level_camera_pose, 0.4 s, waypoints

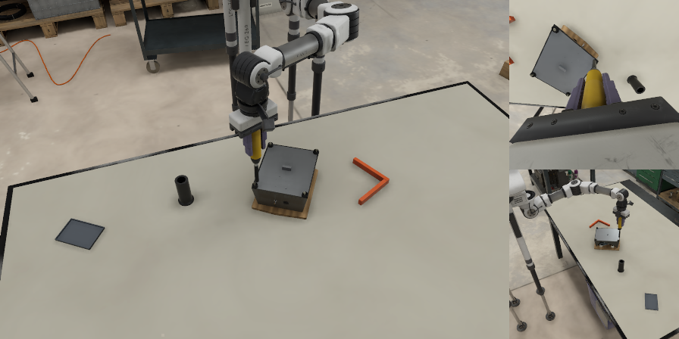R -24 707 767, 1 100 -1, -80 0 -60, 30. Base. Camera 954, -3 72 70, 100 4 0
R494677442501600499420500440030 B500500500

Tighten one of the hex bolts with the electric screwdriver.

R495677441501600499420500440020
